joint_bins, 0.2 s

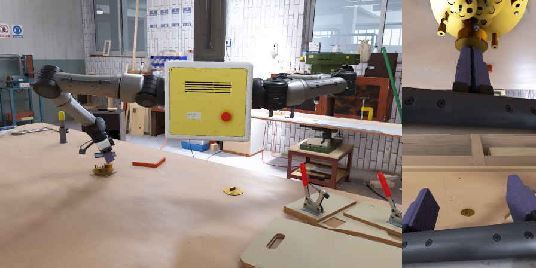R joints 99 60 -98 106 99 -90 65, 490 -331 267, -8 3 -100, -34 -94 0, 93. L joints 48 102 -90 120 96 -35 -52, 271 485 71, 17 -30 -94, 87 50 0, 2. Torso joints 321. Base. Camera -1278 -87 557, 97 9 -22, 9 -100 1

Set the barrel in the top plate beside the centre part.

128 128 128 128 128 128 128 252 127 127 127 127 128 129 128 13 128 128 128 128
